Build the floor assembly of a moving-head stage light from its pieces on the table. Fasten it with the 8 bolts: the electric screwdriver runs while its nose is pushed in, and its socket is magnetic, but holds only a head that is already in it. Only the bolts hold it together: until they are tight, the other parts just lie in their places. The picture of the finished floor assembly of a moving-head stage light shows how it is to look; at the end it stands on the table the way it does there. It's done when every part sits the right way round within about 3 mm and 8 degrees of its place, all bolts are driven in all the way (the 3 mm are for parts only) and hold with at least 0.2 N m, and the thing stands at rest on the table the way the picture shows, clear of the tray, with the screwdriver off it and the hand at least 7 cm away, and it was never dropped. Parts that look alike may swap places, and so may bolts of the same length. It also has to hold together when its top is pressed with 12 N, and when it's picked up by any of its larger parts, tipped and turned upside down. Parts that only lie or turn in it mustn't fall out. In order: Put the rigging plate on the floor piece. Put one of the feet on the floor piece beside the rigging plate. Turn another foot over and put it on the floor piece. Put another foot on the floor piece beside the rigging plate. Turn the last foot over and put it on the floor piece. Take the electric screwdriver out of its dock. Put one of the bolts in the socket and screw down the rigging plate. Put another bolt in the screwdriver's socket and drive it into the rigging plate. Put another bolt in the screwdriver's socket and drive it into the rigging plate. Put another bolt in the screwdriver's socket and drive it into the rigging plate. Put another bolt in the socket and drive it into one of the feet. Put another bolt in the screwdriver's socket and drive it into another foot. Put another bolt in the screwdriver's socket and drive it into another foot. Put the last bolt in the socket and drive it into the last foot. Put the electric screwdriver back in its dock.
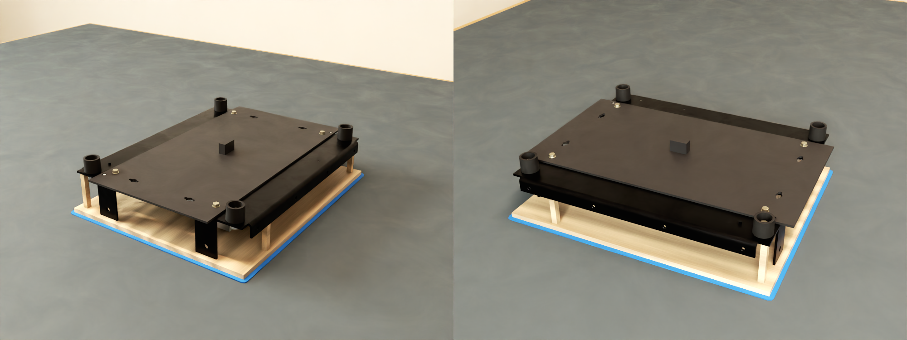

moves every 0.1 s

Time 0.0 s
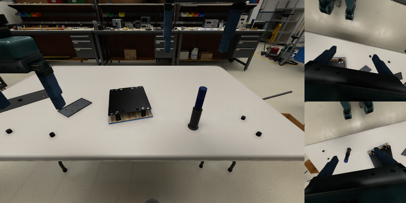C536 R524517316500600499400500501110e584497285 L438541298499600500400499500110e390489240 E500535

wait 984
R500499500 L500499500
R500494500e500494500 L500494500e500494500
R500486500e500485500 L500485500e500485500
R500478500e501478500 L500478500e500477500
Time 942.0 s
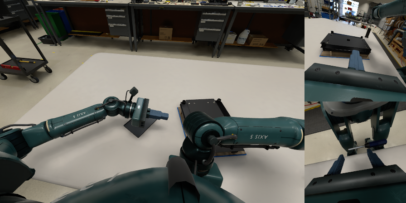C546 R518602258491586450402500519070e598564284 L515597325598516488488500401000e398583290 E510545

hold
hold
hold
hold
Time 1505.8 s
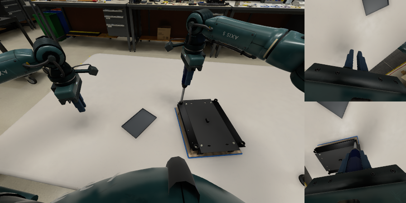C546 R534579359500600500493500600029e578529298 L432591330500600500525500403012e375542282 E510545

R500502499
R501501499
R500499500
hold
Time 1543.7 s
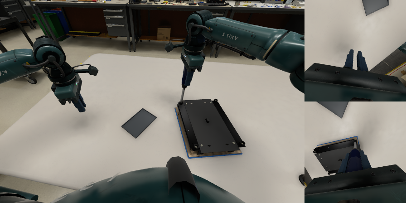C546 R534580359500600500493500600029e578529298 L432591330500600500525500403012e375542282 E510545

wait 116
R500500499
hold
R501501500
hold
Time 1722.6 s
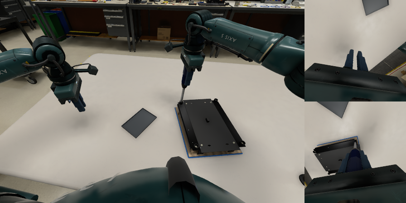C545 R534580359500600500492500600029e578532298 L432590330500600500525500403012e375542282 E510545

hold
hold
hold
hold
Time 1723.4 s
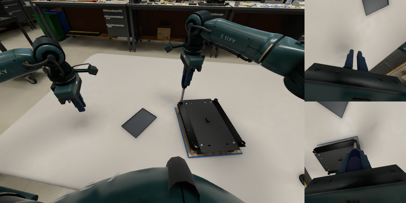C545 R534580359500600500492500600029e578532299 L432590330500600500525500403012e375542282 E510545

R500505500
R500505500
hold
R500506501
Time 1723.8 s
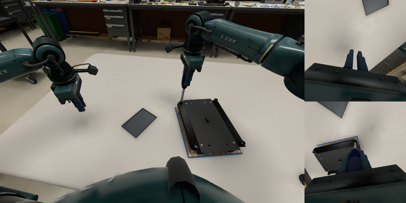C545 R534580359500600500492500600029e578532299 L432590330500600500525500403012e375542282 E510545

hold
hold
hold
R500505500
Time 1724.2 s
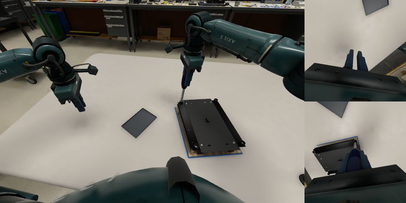C545 R534581360500600500492500600029e578532299 L432590330500600500525500403012e375542282 E510545

R500506500
hold
hold
hold
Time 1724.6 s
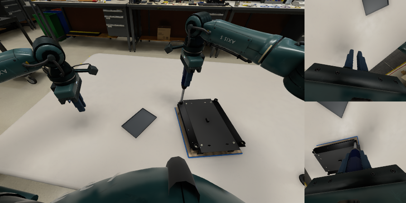C545 R534581359501600500492500600029e578532299 L432590330500600500525500403012e375542282 E510545

hold
R500506500
hold
hold
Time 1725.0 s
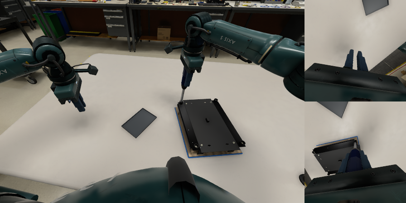C545 R534581359501600500492500600029e578533299 L432590330500600500525500403012e375542282 E510545

hold
hold
R500506501
hold
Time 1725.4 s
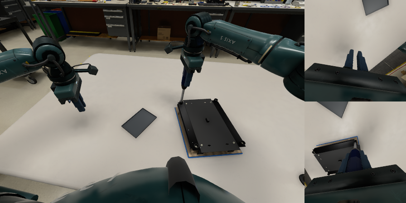C545 R534581360500600500492500600029e578533299 L432590330500600500525500403012e375542282 E510545

hold
hold
R500506500
hold
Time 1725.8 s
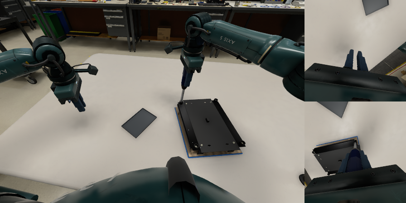C545 R534581360501600500492500600029e578533299 L432590330500600500525500403012e375542282 E510545

hold
hold
hold
R500506500
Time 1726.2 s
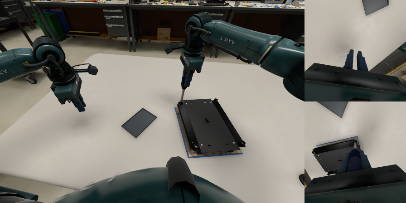C545 R534581359500600500492500600029e578533299 L432590330500600500525500403012e375542282 E510545

hold
hold
hold
R500506501
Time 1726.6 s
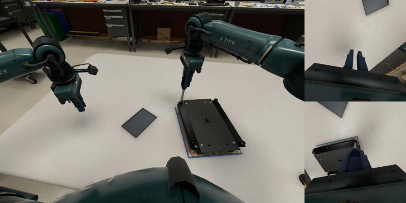C545 R534581359500600500492500600029e578533299 L432590330500600500525500403012e375542282 E510545

hold
hold
R500506500
hold
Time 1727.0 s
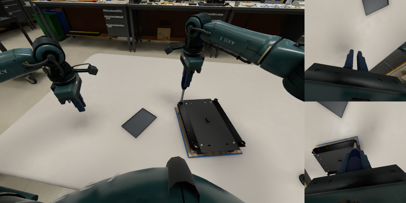C545 R534582360501600500492500600029e578533299 L432590330500600500525500403012e375542282 E510545

hold
hold
hold
hold
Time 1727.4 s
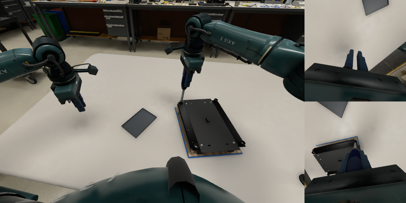C545 R534582359500600500492500600029e578533299 L432590330500600500525500403012e375542282 E510545

hold
hold
hold
hold
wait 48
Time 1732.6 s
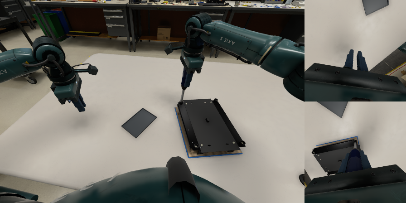C545 R534582359500600500492500600029e578533299 L432590330500600500525500403012e375542282 E510545

R500503500
R500499500
R500495500
R500491500
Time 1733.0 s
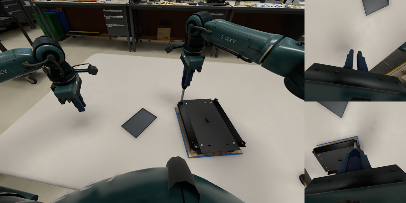C546 R534580359500600500492500600029e578532298 L432590330500600500525500403012e375542282 E510545

R501486500
R502482500
R502485501
R503487501
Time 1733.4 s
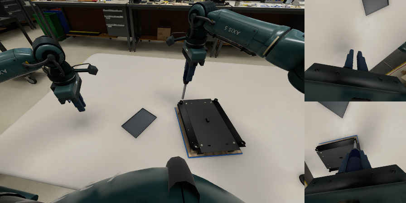C546 R535574359500600500492500600029e578529298 L432590330500600500525500403012e375542282 E510545

R502491500
hold
hold
hold
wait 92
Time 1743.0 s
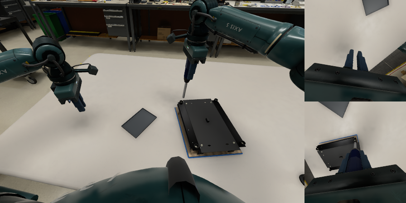C546 R535572359500600500492500600029e578528298 L432590330500600500525500403012e375542282 E510545

R503498498
R508496494
R517494487500501501500
R526492480500502501500
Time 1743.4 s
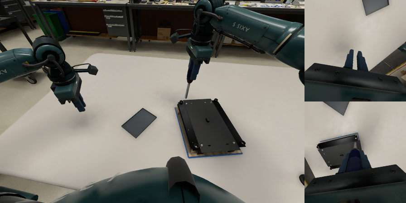C546 R538572358500600500492500600029e583528296 L432590330500600500525500403012e375542282 E510545

R532492474500503500500
R534493470499503500500
R535494468499503500500
R536494468499504500500
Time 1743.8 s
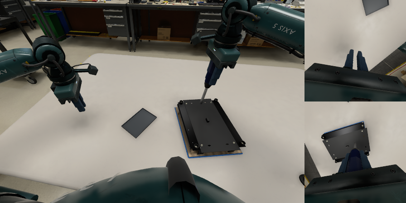C546 R554569344500600500497500600029e601528286 L432590330500600500525500403012e375542282 E510545

R536494468499504500500
R536494469500504500500
R535494469500504500500
R534493468499504500500
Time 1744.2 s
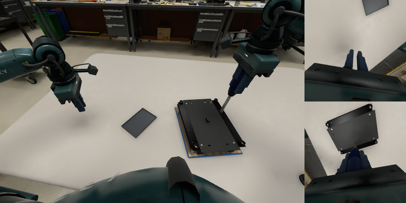C546 R568567332500600501503499600029e616529272 L432590330500600500525500403012e375542282 E510545

R534493468499504500500
R533494469499505500500
R534496470499505500500
R536497470500504500500
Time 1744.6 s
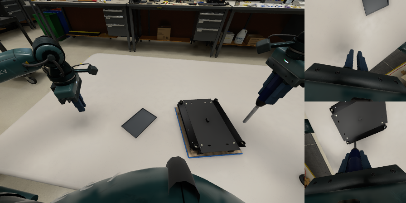C546 R585564316499600500511500599029e626530256 L432590330500600500525500403012e375542282 E510545

R537497470500504500500
R537497470499504500500
R536496471499505500500
R534497471500505500500
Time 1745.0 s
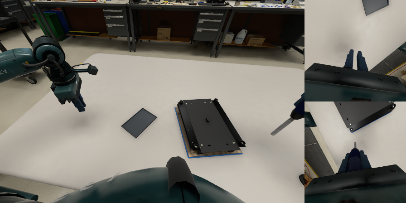C546 R601563303499600500517500599029e631533238 L432590330500600500525500403012e375542282 E510545

R534498470500504500500
R535498470499503500500
R537497469499503500500
R539497469500504500500
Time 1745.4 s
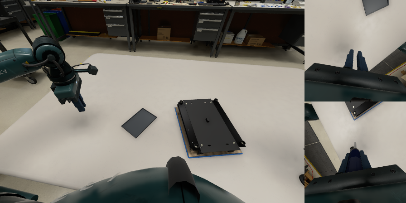C546 R616562289498600500522501597029e633535221 L432590330500600500525500403012e375542282 E510545

R538498470500503499500
R533500472500502499500
R525503478500502500500
R515506487
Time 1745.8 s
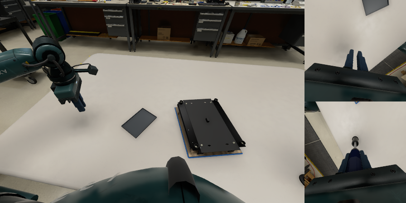C546 R631563277499600500526500596029e631537207 L432590330500600500525500403012e375542282 E510545

R507506495
R502503499
hold
hold
hold
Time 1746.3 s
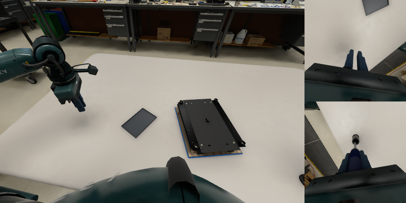C546 R633565276499600500527500596029e631538205 L432590330500600500525500403012e375542282 E510545

hold
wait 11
R499502501
R498508502
R498516503e500504498
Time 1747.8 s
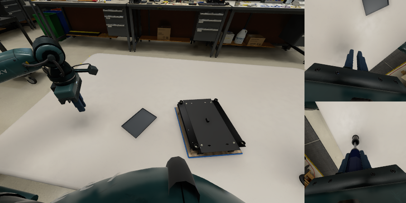C546 R632567276499600500527500596029e631538205 L432590330500600500525500403012e375542282 E510545

R498524502
R499529501
R500530502
R499528502
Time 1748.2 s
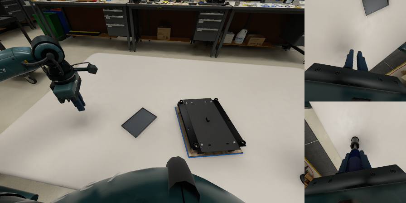C546 R632580277499600500527501596028e630538203 L432589330500600500525500403012e375542282 E510545

R499524501
R499518500
R500514500
R501509500
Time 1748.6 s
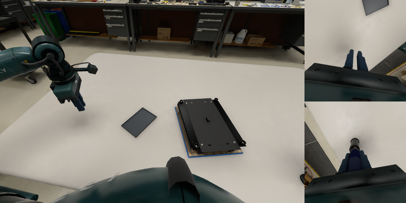C546 R632588277499600500527500596029e630537202 L432589330500600500525500403012e375542282 E510545

hold
hold
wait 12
R500500500
R500502499
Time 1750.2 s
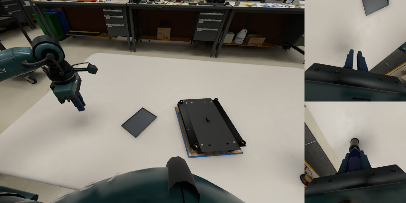C546 R632588277499600500527500596029e630537202 L432589330500600500525500403012e375542282 E510545

R500504499
R501505499
R501505499
R501505499
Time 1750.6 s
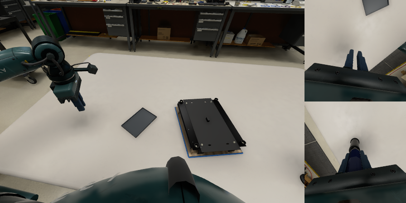C546 R632590277499600500527500596029e629537201 L432589330500600500525500403012e375542282 E510545

R500505500
R500505500
R500499500
R500497501
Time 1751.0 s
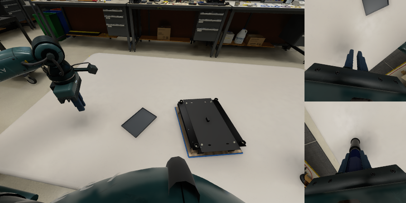C545 R632592277499600500527501596029e629537201 L432589330500600500525500403012e375542282 E510545

hold
hold
hold
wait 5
R500499501500500500517
